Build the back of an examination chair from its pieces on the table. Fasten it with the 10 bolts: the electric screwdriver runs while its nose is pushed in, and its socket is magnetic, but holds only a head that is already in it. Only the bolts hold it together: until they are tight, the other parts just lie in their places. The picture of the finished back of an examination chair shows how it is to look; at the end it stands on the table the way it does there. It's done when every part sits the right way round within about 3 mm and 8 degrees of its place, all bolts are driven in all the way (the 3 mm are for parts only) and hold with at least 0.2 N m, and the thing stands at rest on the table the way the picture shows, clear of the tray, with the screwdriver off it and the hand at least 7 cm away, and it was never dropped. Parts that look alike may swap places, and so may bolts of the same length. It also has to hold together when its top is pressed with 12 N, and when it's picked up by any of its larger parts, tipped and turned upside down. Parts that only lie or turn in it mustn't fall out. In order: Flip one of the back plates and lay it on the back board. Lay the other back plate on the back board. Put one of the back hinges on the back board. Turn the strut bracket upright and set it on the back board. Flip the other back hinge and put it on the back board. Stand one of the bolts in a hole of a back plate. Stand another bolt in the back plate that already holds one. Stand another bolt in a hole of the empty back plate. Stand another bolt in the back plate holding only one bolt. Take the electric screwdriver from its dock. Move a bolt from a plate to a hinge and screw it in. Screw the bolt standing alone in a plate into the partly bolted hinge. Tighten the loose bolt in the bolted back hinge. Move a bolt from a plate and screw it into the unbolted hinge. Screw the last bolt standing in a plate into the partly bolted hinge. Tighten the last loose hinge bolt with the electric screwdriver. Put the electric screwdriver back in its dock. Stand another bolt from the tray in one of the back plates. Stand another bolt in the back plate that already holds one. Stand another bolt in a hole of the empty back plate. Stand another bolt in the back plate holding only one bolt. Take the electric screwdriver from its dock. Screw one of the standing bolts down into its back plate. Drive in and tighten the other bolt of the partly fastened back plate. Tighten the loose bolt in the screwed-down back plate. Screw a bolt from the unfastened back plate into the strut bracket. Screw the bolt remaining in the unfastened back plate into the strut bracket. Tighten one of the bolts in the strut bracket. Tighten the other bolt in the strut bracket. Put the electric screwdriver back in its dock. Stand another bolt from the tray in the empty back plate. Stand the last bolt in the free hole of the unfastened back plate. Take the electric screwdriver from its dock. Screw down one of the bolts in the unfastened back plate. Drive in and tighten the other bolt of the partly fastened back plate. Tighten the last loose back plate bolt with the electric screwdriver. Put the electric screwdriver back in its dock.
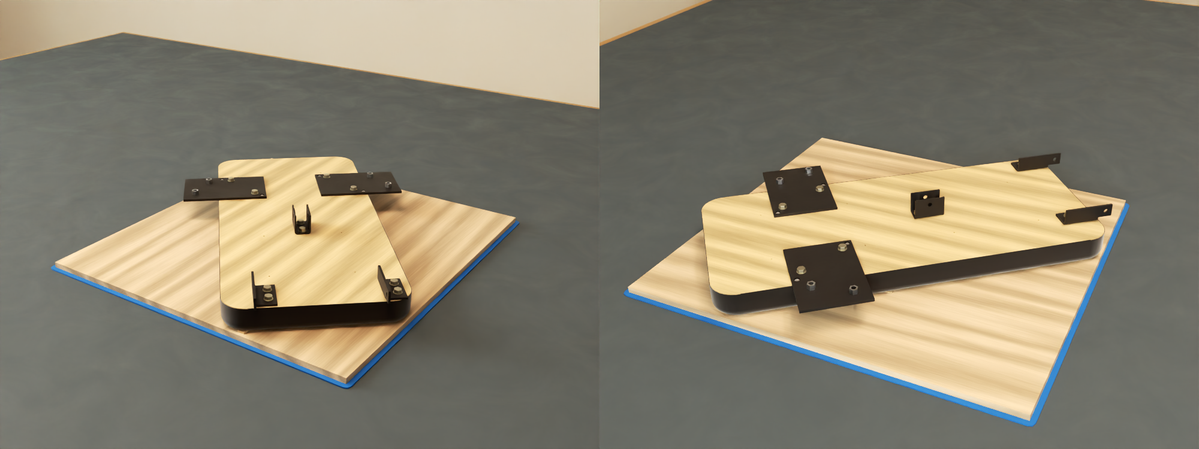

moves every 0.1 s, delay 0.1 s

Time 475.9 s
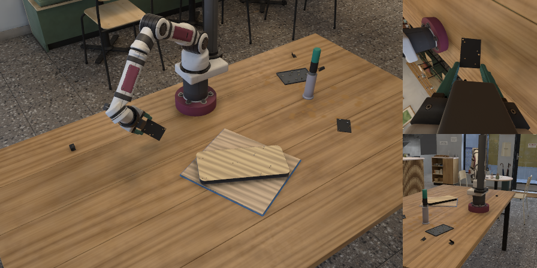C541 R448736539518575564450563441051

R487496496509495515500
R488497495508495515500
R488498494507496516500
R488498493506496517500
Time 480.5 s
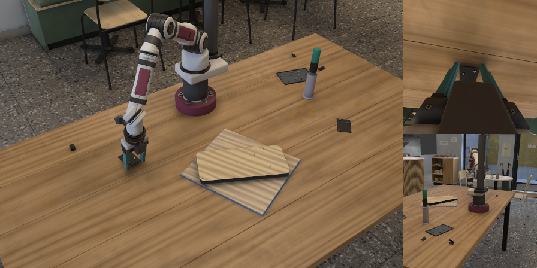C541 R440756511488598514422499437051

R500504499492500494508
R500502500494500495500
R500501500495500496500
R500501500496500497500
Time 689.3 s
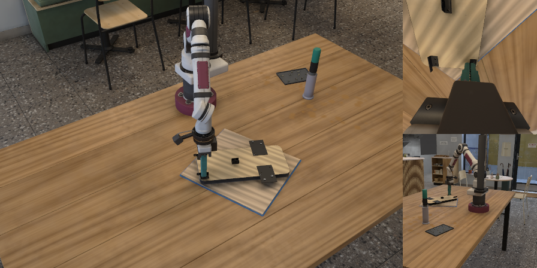C541 R501749491500600494512494401001

R499504501
R500503500
hold
R500501500
hold
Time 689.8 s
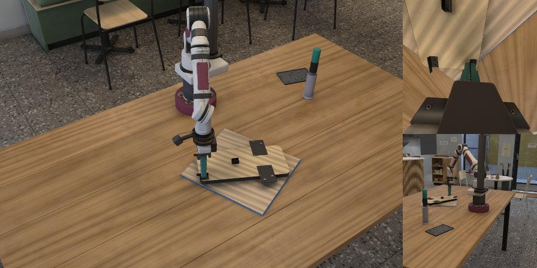C541 R500750491500600494512494401001

hold
hold
R500501500500500500515
R500501500500500500510
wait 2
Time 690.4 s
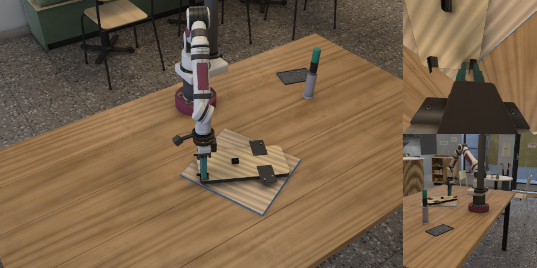C541 R500750491500600494512494401016

hold
R500497500
R500493500
R502487501
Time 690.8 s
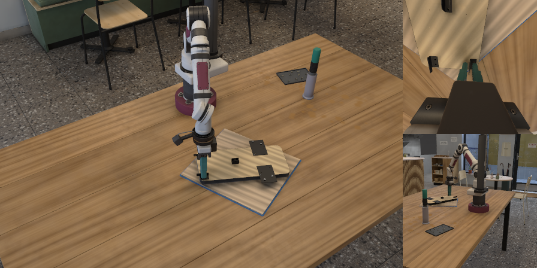C541 R500750491500600494512494401011

R505482501
R507482501
R509484501
R509488501
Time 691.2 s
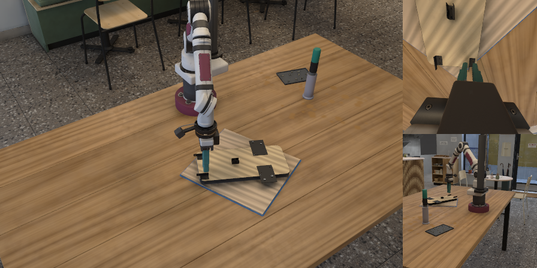C541 R503742492500600494512494401011

R507492502
R504496501
hold
hold
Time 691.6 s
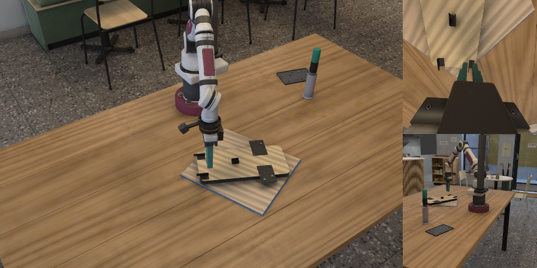C541 R505739492500600494512494401011

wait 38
R500499500
hold
hold
hold
hold
hold
hold
hold
hold
hold
hold
hold
hold
hold
hold
hold
hold
hold
hold
hold
hold
hold
hold
hold
hold
hold
hold
hold
R500498500
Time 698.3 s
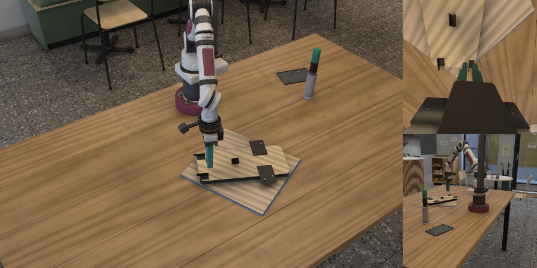C541 R505739492500600494512494401011

R500495500
R501490500
R501484500500499500500
R502476500
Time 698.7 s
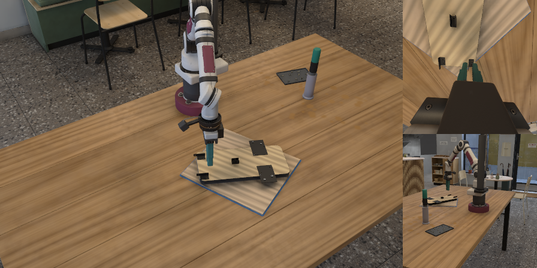C541 R505736492500600494512494401011

R502466500501499501500
R503457502
R503452504501499501500
R505450505
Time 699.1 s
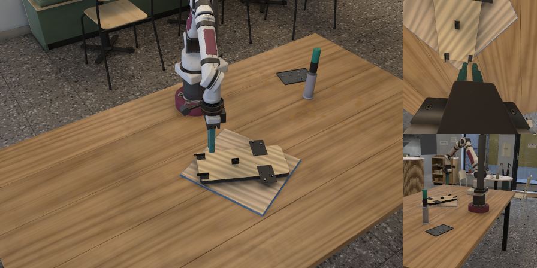C541 R507719493499600494514494401011

R507450507501500501500
R508451510501501501500
R509450513501502500500
R512451516501503499500
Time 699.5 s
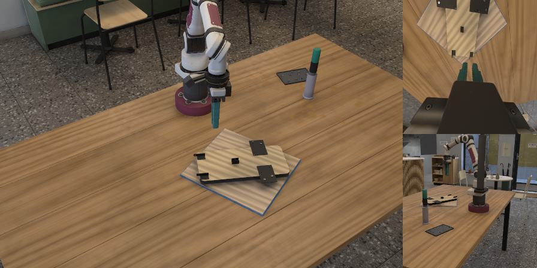C541 R510697496498600494514495401011

R517452517501504499500
R524456519501505499500
R530462522500505499500
R536471524500506498500
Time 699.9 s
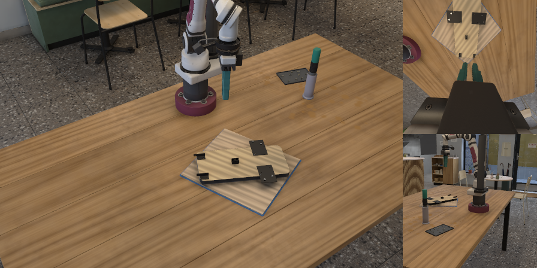C541 R518677504498600494507494400011

R542480523501507498500
R545490523501507498500
R545499524501507498500
R545503525501507499500
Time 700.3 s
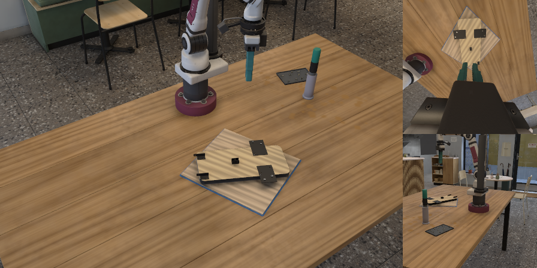C541 R534669513499600493498493400011

R546503527501507499500
R545504529501507498500
R543505530500507498500
R541505533500507498500
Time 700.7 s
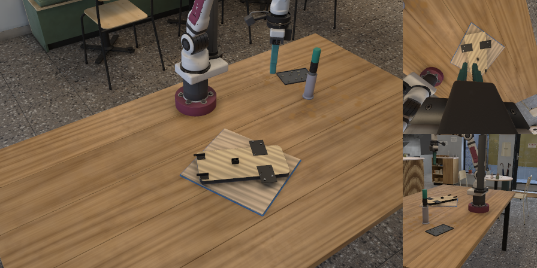C541 R553671525499600494488494401011

R539505535501507498500
R538505538501507498500
R538504540501507498500
R534504542501507498500
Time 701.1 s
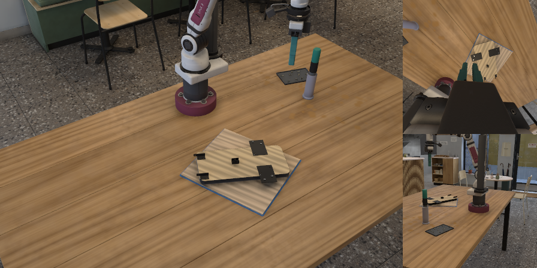C541 R570673540500600493477493403011

R530505544501507498500
R527506546501507498500
R526505547501507498500
R524504548501506499500
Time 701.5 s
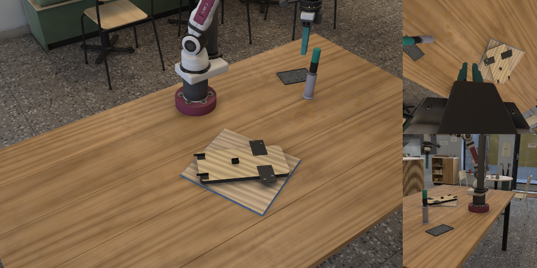C541 R583674559501600493467493406011

R520505550501506499500
R517506551501507498500
R515505552502507498500
R514505552502506498500
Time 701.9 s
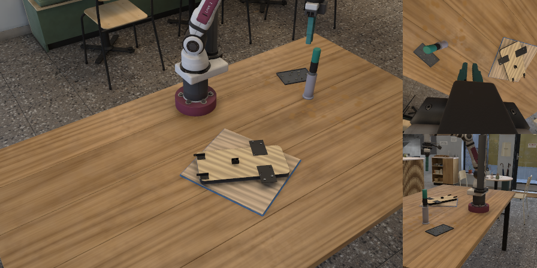C541 R593677584501600492456493410011

R512506552501506498500
R509509552501506498500
R508513552502506499500
R507518550501506499500
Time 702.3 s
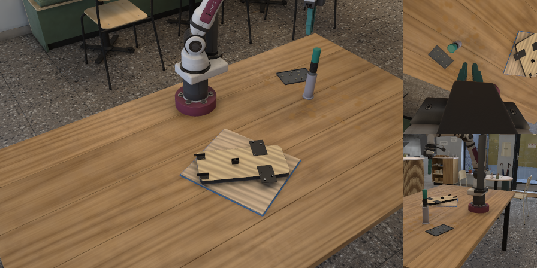C541 R598680606503600492448495415011

R508523546501505499500
R508530540501504499500
R509537534501503499500
R509544529501502499500
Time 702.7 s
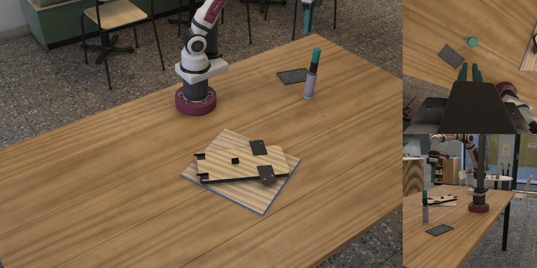C541 R601689623503600491442495418011

R510547524501502499500
R510549520
R509551518501501498500
R507552517501501498500
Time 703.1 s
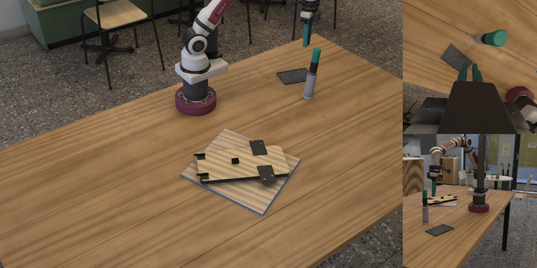C541 R605709634503600491440495420011

R503552516501502499500
R499551514502502499500
R497548511
R497543508502501499500
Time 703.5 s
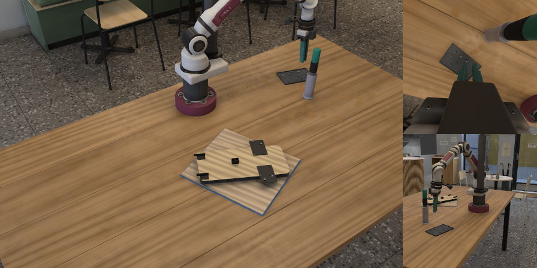C541 R606731641504600492438496422011

R497537507502501499500
R498528504502501499500
R499519502
R499511500
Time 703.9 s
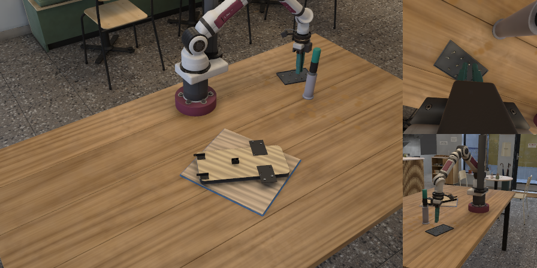C541 R605748643504600494437498423011

hold
hold
hold
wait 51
R499502502
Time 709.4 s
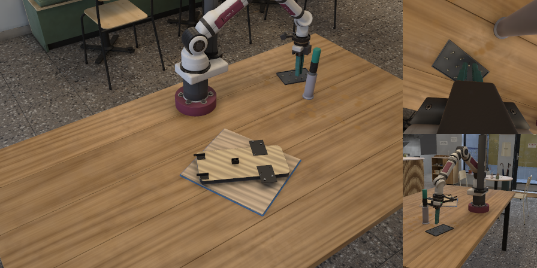C541 R605750643505600494437499423011

R498504503500499500500
R495507504500498500500
R493510505500497500500
R494512504500497500500
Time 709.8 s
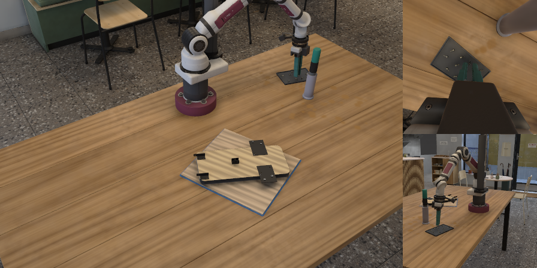C541 R603752645505600494438499421011

R497513502500498500500
R499511501
R500507501
R500504501
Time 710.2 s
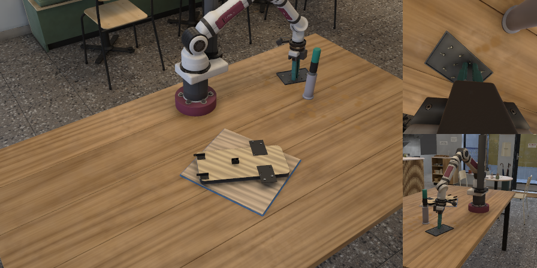C541 R602757646505600494440498420011

R500502500500500500489
hold
hold
hold
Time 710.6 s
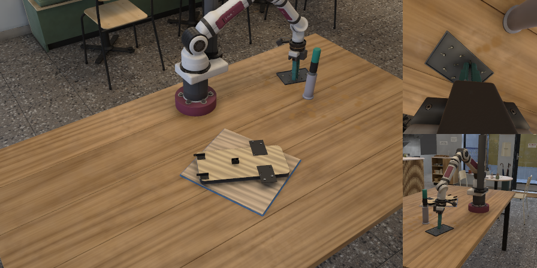C541 R602757646505600495440499420006

hold
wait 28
R499498499
R499493497499499500500
R496485490498497501500
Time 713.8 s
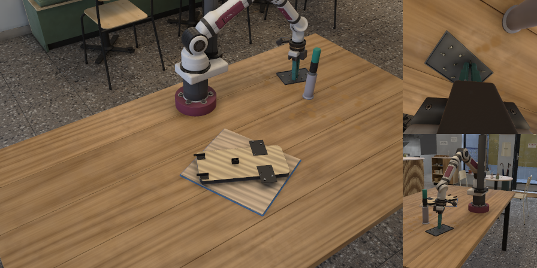C541 R602756646505600494440498420006

R492479482497496502500
R487474473495494503500
R482470464494492504500
R478471459492492506500
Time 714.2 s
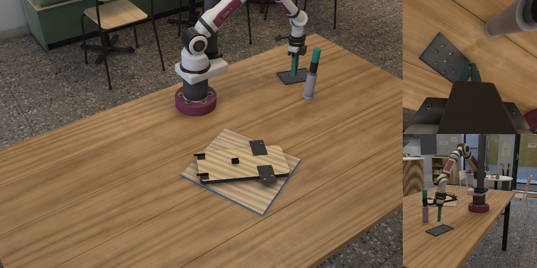C541 R598747636504599490447493415006

R478475458491491507500
R478478456491490507500
R477478454491490508500
R476480452491489509500
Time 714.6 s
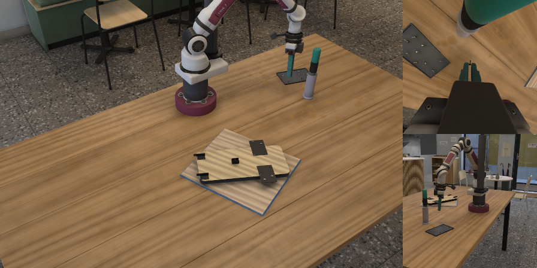C541 R588736618497598480461480410006

R476482451491489511500
R477483451490489512500
R478485452490489512500
R480489454491489513500
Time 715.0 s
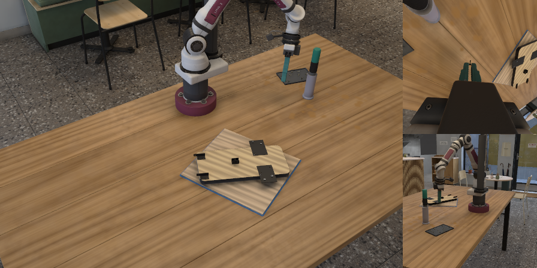C541 R578727597488594467481465408006

R482491455492490514500
R484493456492490515500
R486494459493490515500
R486496461494491516500
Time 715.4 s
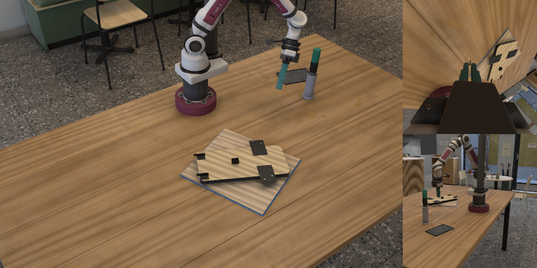C541 R571724578475586455504455411006

R486498462495492516500
R486498461496492517500
R486498461497493517500
R487498461497493517500
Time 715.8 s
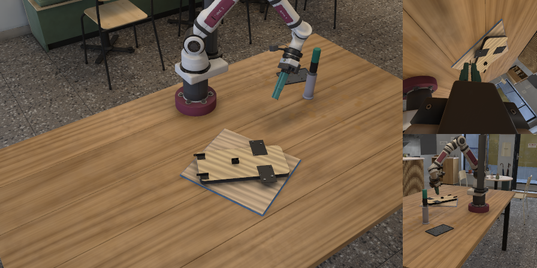C541 R566722561461576447526454415006

R488498461498493517500
R487500460499494518500
R487502458499495518500
R490504455500496518500
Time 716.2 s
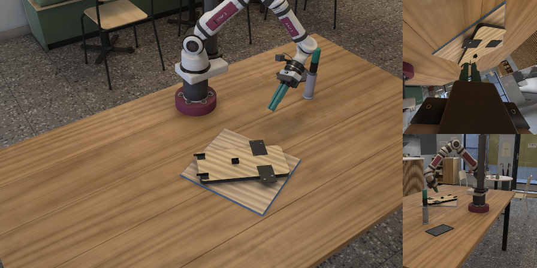C541 R560722544448563443544463418006

R494506453501496517500
R496510452502496517500
R497514451502497516500
R495518450502498515500
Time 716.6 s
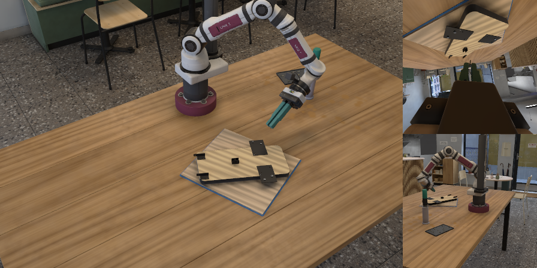C541 R558725526437552442554477419006

R491521451503499514500
R488524455503500513500
R487525459503500511500
R488523468502500509500
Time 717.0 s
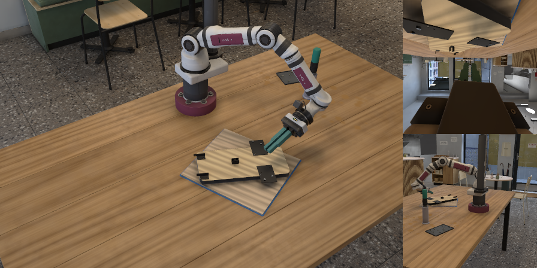C541 R554736503425539446557495418006

R489521477502500506500
R493517486501500504500
R496514493
R499508498
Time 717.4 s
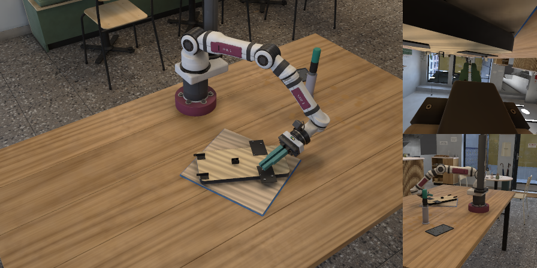C541 R551743495422533448556502417006

hold
R500500500
hold
hold
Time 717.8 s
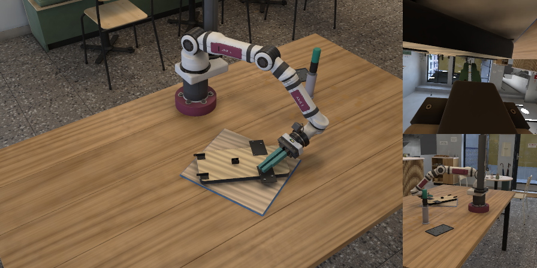C541 R550745494422533447556502417006

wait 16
R500501501
R499502502
R499503501
R500504501
R500504500
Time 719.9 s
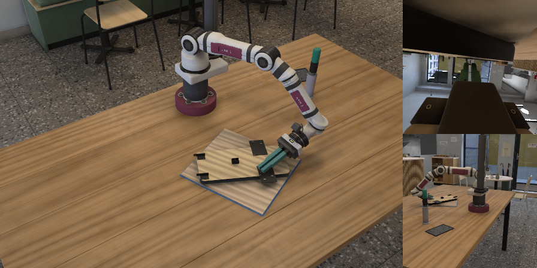C541 R550746495422533447556502417006

R500504500
R500503500
hold
hold
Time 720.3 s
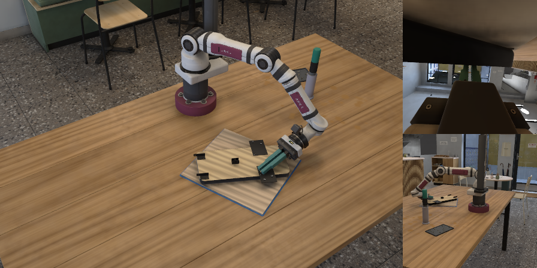C541 R550748495422533447556502417006

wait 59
R500500500500500500515
R500500500500500500504
hold
hold
hold
hold
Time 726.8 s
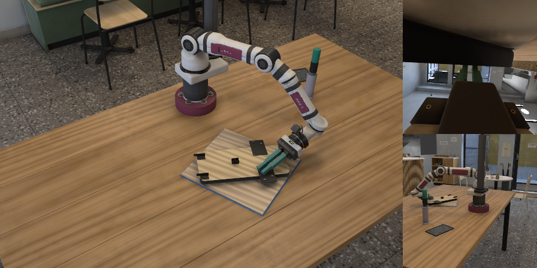C541 R550748495422533447556502417010

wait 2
R500499500
R502495502
R504489505500499499504
R507482510500499498500
R510476518500499496500
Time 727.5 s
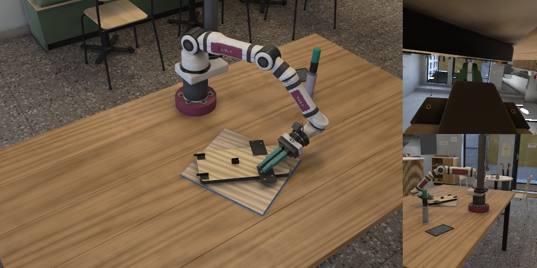C541 R551745496422534447557501418010

R513472527500498494497
R516471535500497492500
R515473541500497490500
R512476545500498489500
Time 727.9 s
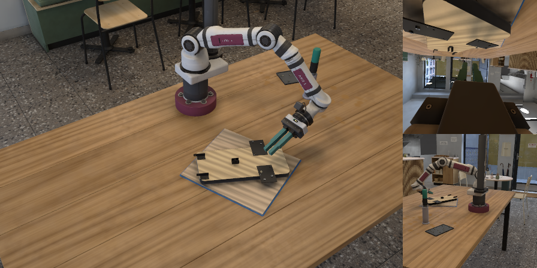C541 R556735505427539444560497420012

R509478548500499489500
R505481550501500489500
R503485550502500488500
R504488550503501487500
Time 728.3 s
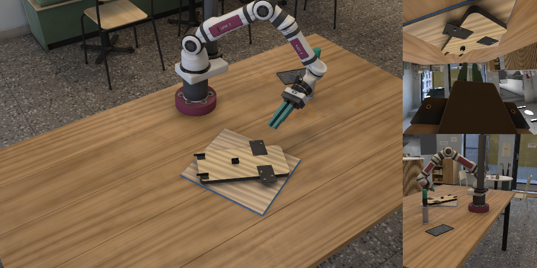C541 R560724528439552440562485423011

R506491551504501485500
R508494551504501484500
R512496550505502483500
R516499551506503483500
